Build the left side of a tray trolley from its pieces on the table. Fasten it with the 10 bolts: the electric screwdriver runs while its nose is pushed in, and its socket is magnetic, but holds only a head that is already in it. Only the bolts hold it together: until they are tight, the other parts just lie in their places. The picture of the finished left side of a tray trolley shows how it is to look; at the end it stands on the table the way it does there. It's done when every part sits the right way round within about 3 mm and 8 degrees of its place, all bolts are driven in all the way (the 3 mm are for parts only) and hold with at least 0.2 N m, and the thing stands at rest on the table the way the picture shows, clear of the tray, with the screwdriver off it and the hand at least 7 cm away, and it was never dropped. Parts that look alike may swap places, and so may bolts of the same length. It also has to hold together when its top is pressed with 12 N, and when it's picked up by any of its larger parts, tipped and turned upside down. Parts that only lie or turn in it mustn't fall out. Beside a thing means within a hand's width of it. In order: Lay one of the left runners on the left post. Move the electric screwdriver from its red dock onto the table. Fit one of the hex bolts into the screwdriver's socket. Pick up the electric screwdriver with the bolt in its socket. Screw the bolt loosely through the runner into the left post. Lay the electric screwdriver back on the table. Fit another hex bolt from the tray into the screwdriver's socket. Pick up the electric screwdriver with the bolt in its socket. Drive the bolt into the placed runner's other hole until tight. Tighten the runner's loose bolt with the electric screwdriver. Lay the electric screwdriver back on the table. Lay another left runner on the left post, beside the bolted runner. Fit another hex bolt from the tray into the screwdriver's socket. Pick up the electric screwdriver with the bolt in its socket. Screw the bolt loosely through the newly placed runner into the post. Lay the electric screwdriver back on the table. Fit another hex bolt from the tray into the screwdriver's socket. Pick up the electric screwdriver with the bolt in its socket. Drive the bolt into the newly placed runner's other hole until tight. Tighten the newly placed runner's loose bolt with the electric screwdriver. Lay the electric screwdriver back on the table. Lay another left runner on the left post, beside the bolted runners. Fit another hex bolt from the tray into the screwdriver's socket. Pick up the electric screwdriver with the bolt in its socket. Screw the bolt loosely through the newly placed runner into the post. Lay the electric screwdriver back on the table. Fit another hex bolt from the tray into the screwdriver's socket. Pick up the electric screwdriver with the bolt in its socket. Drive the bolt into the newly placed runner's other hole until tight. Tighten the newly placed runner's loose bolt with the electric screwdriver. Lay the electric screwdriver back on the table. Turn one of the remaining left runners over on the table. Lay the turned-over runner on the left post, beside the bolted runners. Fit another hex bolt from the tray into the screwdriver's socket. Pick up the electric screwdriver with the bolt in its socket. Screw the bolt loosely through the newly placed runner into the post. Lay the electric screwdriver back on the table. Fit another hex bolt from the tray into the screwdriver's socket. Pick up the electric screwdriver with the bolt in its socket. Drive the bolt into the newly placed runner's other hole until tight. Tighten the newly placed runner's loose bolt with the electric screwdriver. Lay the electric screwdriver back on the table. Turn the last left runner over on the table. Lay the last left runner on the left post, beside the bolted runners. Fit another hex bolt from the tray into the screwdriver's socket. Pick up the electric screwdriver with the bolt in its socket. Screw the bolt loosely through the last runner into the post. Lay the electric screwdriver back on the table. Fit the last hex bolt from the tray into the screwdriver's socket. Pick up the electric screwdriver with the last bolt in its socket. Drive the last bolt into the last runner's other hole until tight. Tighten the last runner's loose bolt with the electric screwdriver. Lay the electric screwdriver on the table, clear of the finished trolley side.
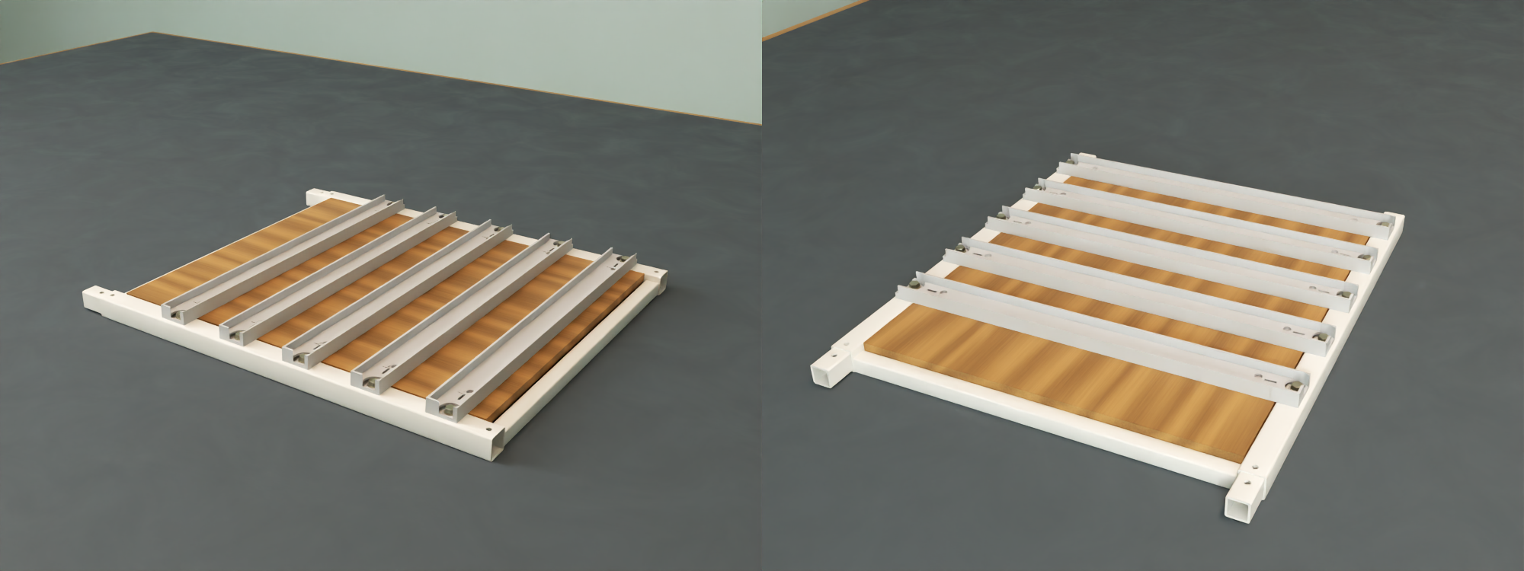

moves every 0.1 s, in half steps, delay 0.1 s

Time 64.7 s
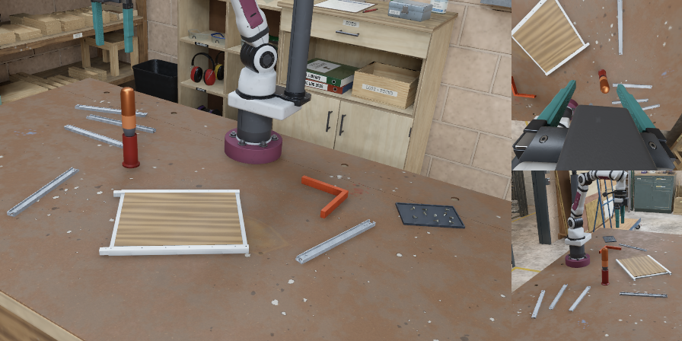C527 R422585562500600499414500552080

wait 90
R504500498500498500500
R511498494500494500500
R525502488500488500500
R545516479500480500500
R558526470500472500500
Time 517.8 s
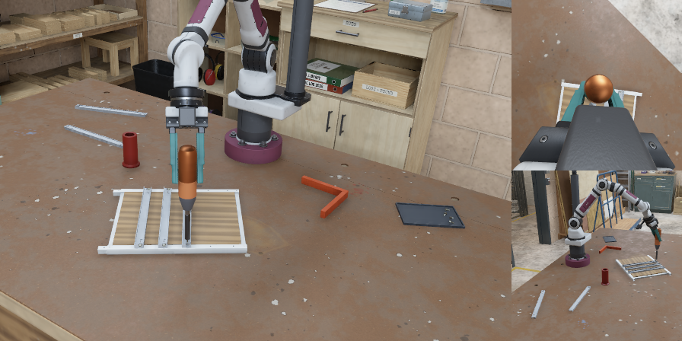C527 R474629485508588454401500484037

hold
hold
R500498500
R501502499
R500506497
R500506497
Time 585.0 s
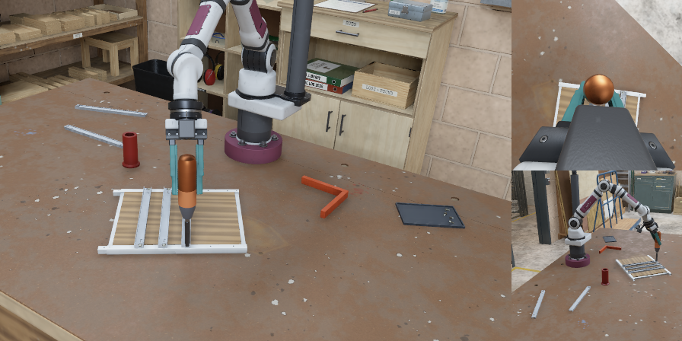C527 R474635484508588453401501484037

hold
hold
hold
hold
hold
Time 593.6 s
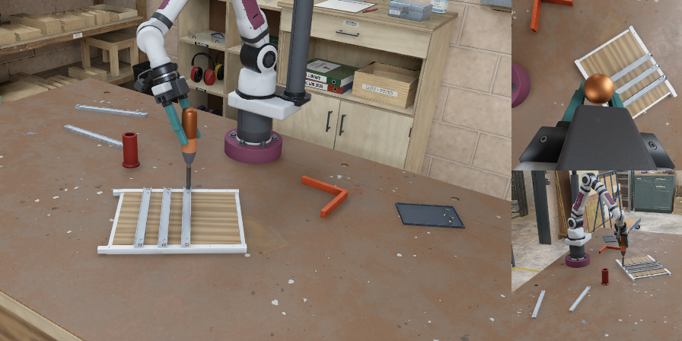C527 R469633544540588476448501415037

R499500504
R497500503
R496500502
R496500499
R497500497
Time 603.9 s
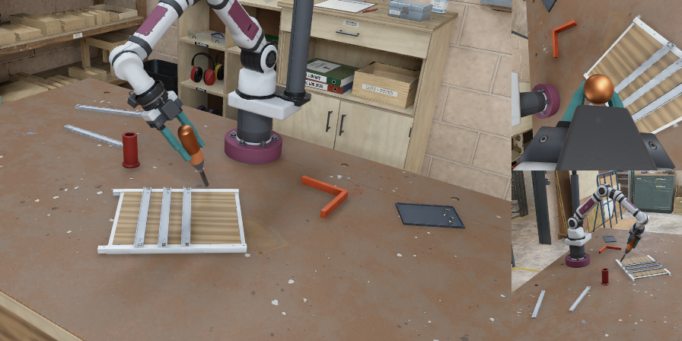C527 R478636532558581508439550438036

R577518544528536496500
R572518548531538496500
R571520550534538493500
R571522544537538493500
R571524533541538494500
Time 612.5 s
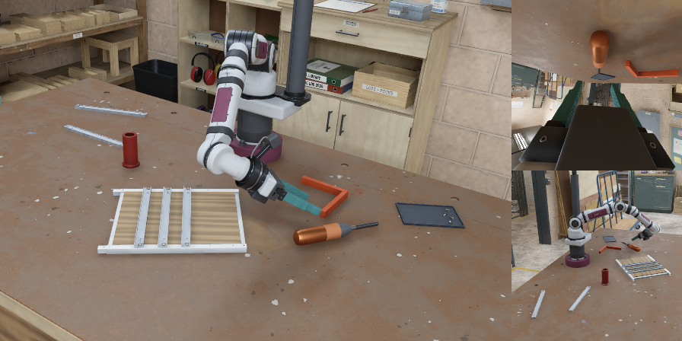C527 R534646500581554520472506596055

R400486467489514512500
R397494467489514512500
R394498467489516512500
R393502468489516515500
R391502470491516516490
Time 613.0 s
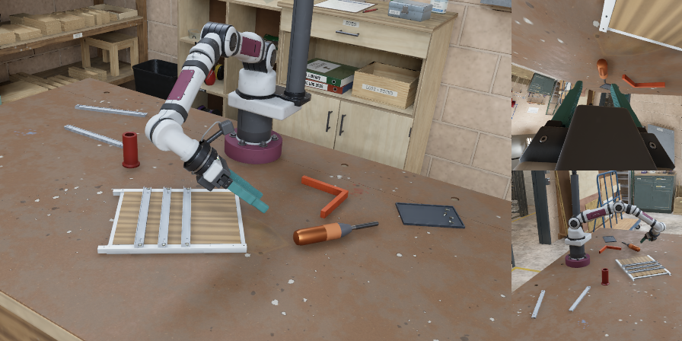C527 R507643492577564503484514598055

R390502474491516516500
R390504480491516516500
R389504484491516516500
R389504490493516516500
R390504498495516517500
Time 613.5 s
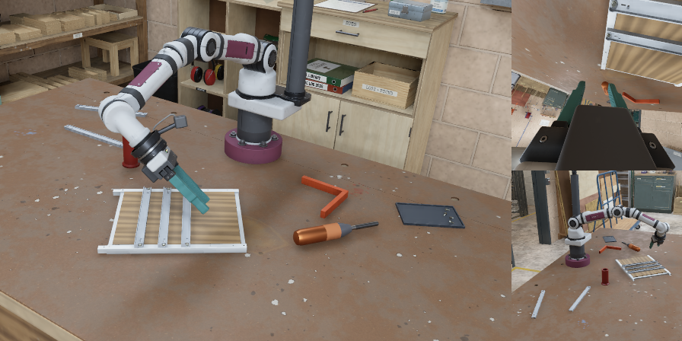C527 R477644487567573488496519598045

R387504507494516519500
R386504514496516519500
R386504522496516519500
R391506532498516520500
R397506540499516518500
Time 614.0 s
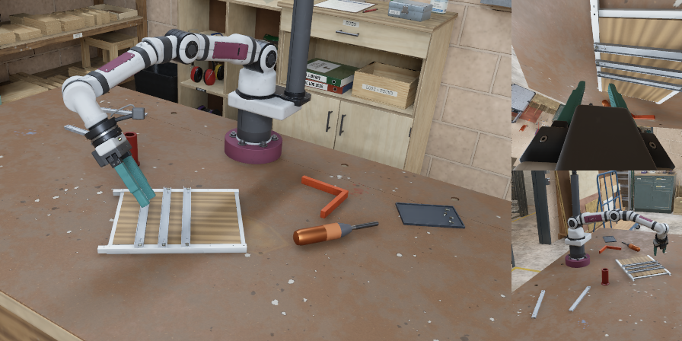C527 R448644492552582477507523597045

R403504552502516518500
R409504560502514518500
R416502567503514517500
R422502575505514518500
R431502580506514517500
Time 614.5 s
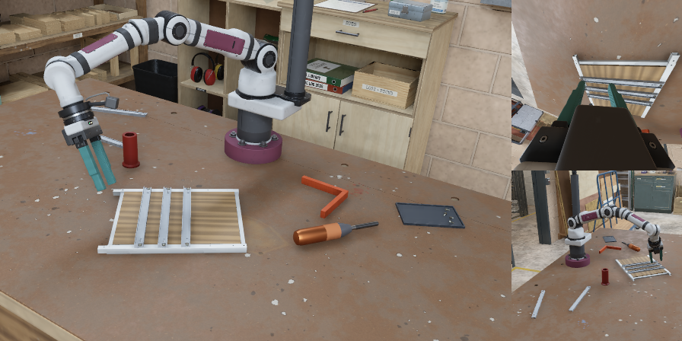C527 R424645509535589472516523596045

R439502586508512515500
R447502590508512515500
R454502594509512514500
R463502599510512512500
R471502602510512512500
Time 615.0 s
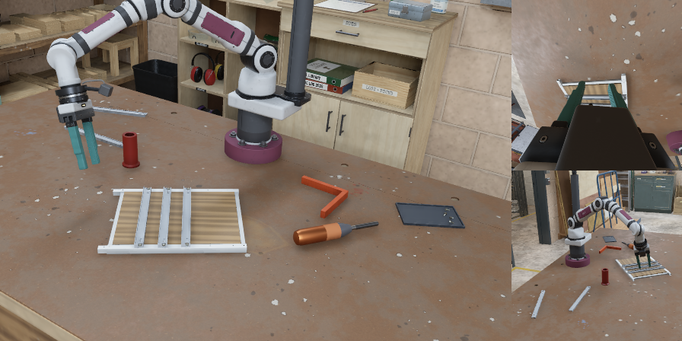C527 R410645533520594474525521595045

R480502604512512511500
R485500607513512509500
R491500606513510509500
R498502608513510509500
R504502607513510507500
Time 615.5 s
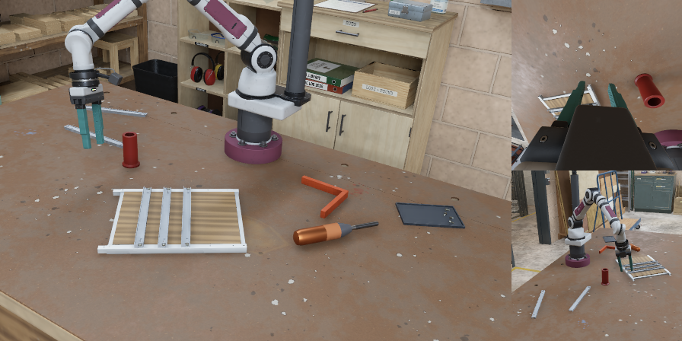C527 R407646561508598481533515593045

R507502607514510505500
R508504609514510505500
R512506610514512505500
R517508611516512504500
R518512607516510504500
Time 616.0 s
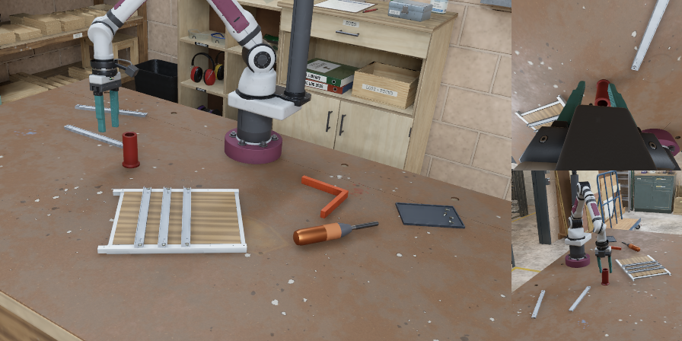C527 R410647590502600491543508590045

R515522599514508502500
R512530584513508501500
R506540561510506501500
R503540535507504501500
R501530517
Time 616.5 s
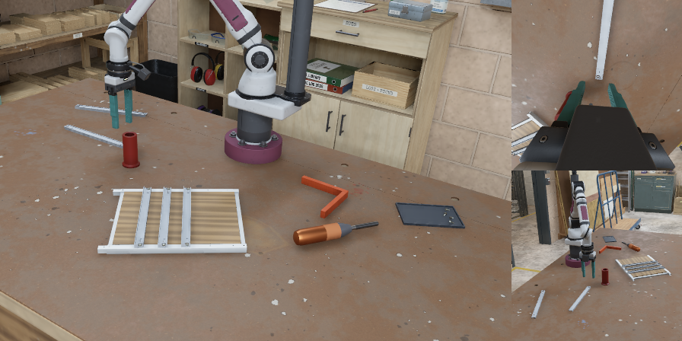C527 R412655609499600499548501588045

R500518506
hold
hold
hold
hold
hold
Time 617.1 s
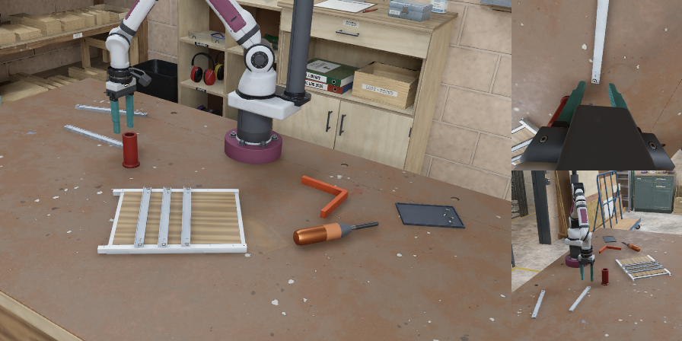C527 R412657610499600500548500588045

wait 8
R500502500500500500497
R501510499500500500509
R503520497
R503530497500500500497
R504538496500500500496
R504538496500500500509
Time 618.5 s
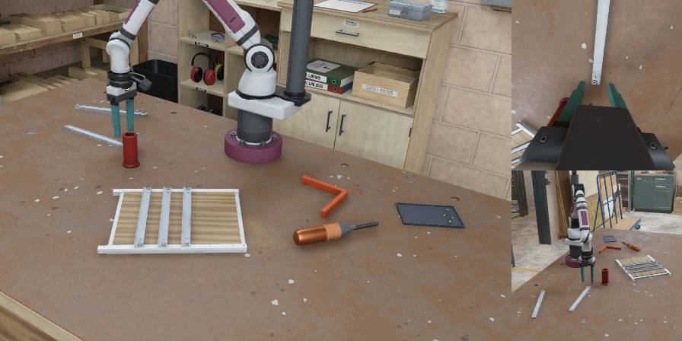C527 R413663610500600500548500588044

R503536497500500500497
R500528500500500500497
R500520500500500500497
R500514500500500500497
R500508500
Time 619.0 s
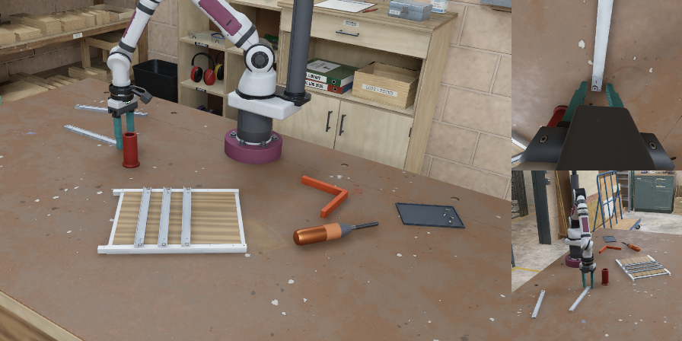C527 R413671609500600500548500588039

R500502500500500500497
R500500500500500500497
hold
hold
R500500500500500500497
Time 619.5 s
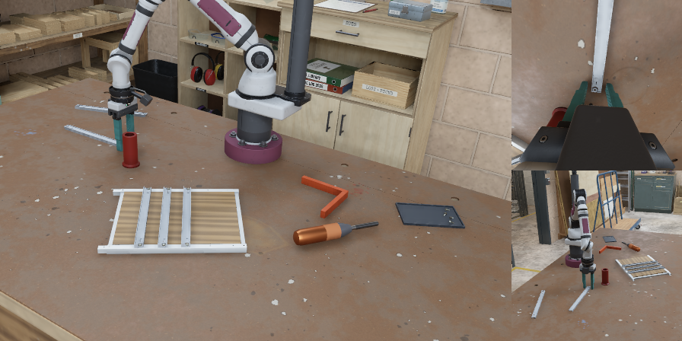C527 R413671609500600500548500588031

hold
R500500500500500500497
hold
R500500500500500500497
hold
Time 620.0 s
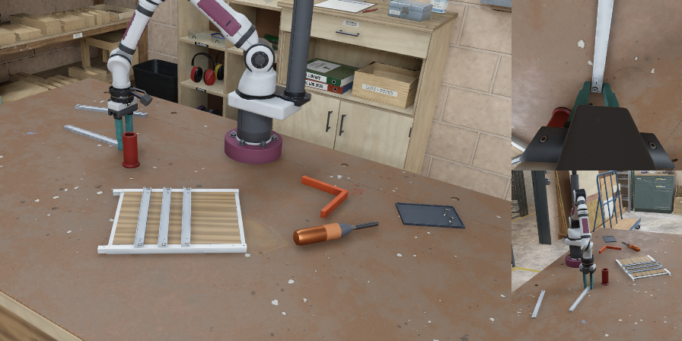C527 R413671609500600500548500588022

R500500500500500500497
hold
R500500500500500500497
hold
hold
R500500500500500500496
R500500500500500500509
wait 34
R500492500
R500480500
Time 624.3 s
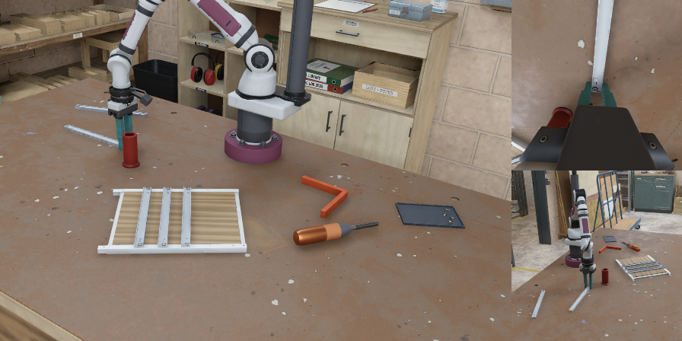C527 R413671609500600500548500588019

R499464499496502502500
R500448497493504502500
R498426496487506502500
R497410494482508502500
R497400492476512502500
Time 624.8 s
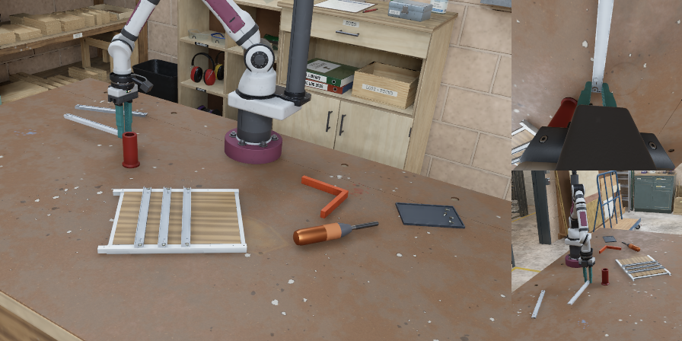C527 R413657608498600493551507586019

R497394489473514502500
R497392486470514500500
R495394485466514498500
R497396483463516498500
R495398479462516497500
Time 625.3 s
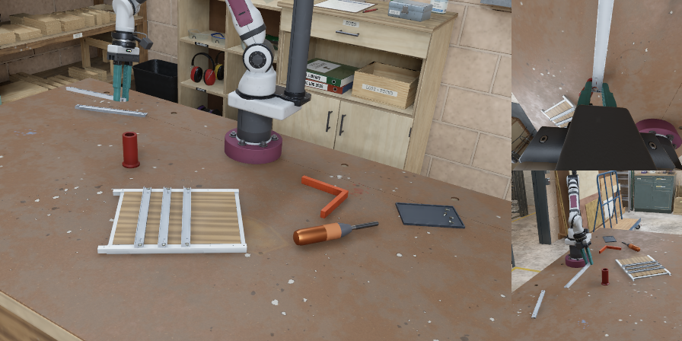C527 R412628605494594468561529573019

R493400475459516492500
R492404468456514489500
R486418454451516488500
R482436440447516484500
R479458429444514478500
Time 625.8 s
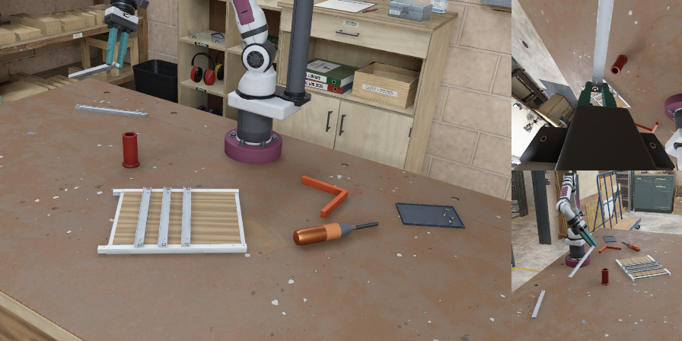C527 R410604596494576435574547548019

R477474424442512474500
R476484426444510472500
R478488427445508471500
R478488427446506467500
R478486430448502465500
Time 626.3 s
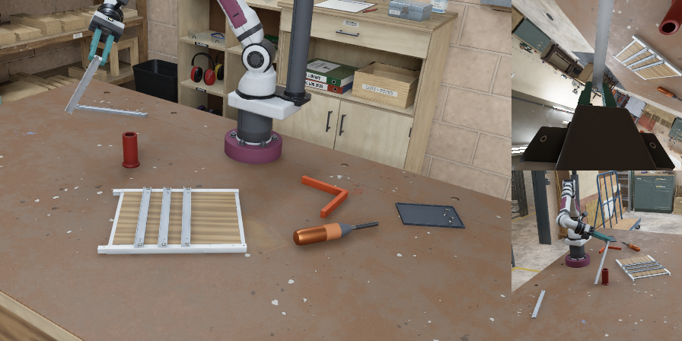C527 R404598576502537407589542518019

R479488431451498465500
R478490433452496464500
R478500436455494463500
R481514441458492463500
R486536454464492469500
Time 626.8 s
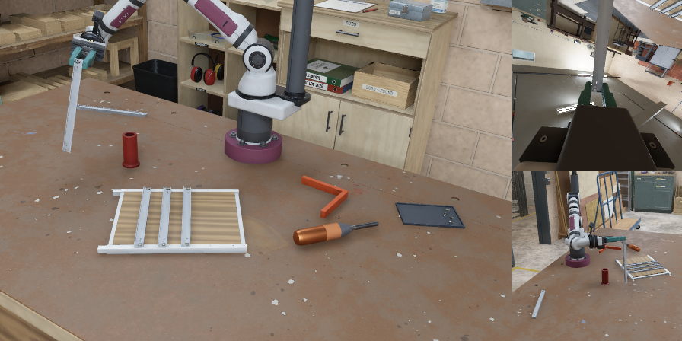C527 R399596559511493401598516510019

R489556468472492474500
R494564480480494481500
R498562493487496488500
R499552501496498493500
R497540509504498498500
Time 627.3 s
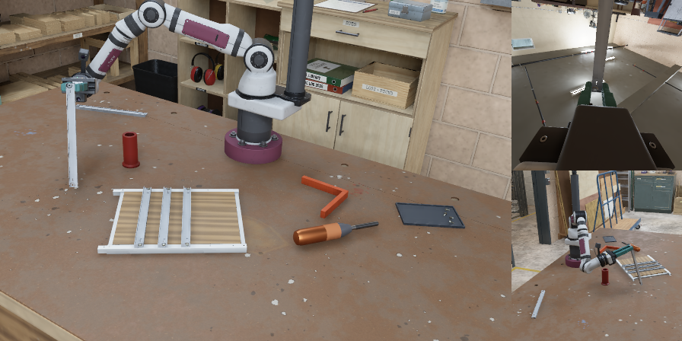C527 R397610553514470406599501515019

R497530527520500502500
R495528547534500504500
R492530558546500507500
R491534560553500508500
R491536554560500509500
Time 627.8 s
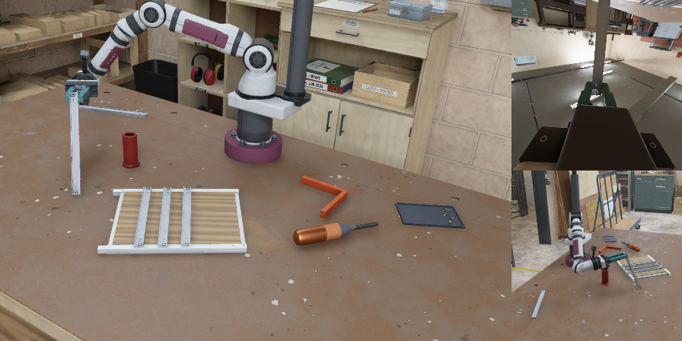C527 R395619563515496401599500515019

R491538551561500511500
R490540548561500511500
R492542544561500511500
R494544541563500509500
R496546540563498509500
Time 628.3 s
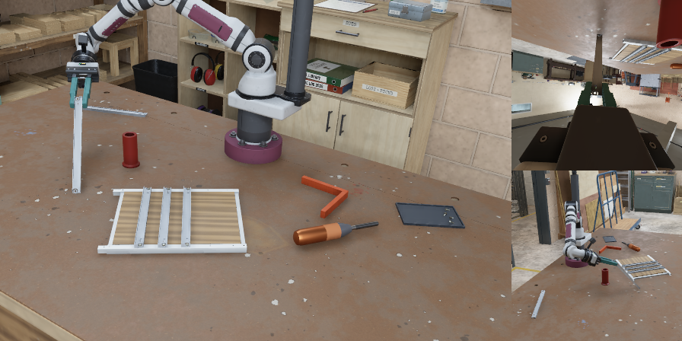C527 R393630577513550415599500515019

R496548537563498509500
R494550536564500510500
R496554534564500510500
R496558534563500509500
R495564531560500509500
